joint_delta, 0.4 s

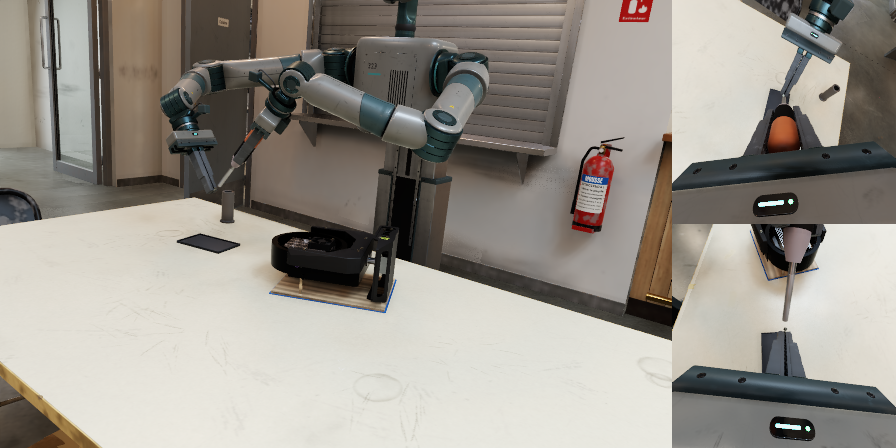R joints 77 49 -92 89 -66 57 -61, 645 -204 164, 1 59 -81, 100 -2 -1, 2. L joints 67 19 -62 90 -95 73 6, 643 -89 272, 0 -65 -76, -84 -41 36, 35. Torso joints 764. Base. Camera 1597 917 475, -78 -57 -26, -60 79 8

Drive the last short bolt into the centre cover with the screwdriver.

R499500504497504504485499 L501499500499500500500490 B500500500
